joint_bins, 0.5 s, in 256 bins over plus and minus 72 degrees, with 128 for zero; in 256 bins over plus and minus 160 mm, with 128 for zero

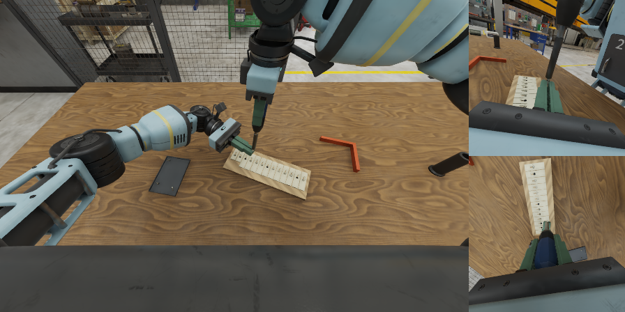R joints 131 21 -83 96 102 -99 3, 485 -58 1021, 1 0 -100, -96 29 -1, 28. L joints 99 13 -91 55 -16 81 -105, 491 -49 877, -59 -80 -10, -81 59 0, 2. Torso joints 374. Base. Head 0 55. Camera 198 0 1265, 57 0 -82, 0 -100 0

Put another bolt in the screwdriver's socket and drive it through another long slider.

126 128 127 129 126 129 128 0 128 128 128 128 128 128 128 12 128 128 128 128 128 128
